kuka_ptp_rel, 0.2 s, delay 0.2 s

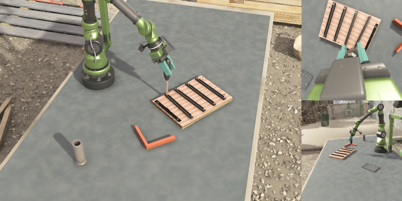R joints -22 -3 -29 129 -6 28 -12, 382 -48 174, 48 -3 -88, -8 -100 -1, 34. Camera 716 -1380 1203, -23 71 -66, 96 29 -2

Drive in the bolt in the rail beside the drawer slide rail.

PTP_REL {A1 -0.07, A2 0.46, A3 0.01, A4 -0.35, A5 0.37, A6 -0.06, A7 -0.13}
GRIP(0.0)
